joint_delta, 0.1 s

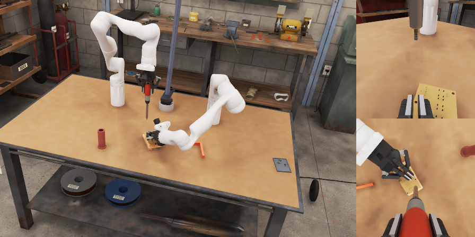R joints 9 38 -69 69 36 94 114, 420 -5 337, 0 0 -100, 6 -100 0, 34. L joints -15 79 -51 76 -8 69 119, 446 26 79, -58 -70 -41, -77 64 0, 6. Camera 1915 461 1125, -84 -16 -52, -23 97 8

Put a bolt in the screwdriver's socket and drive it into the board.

R487510507550503449479466 L506512507494509494508502
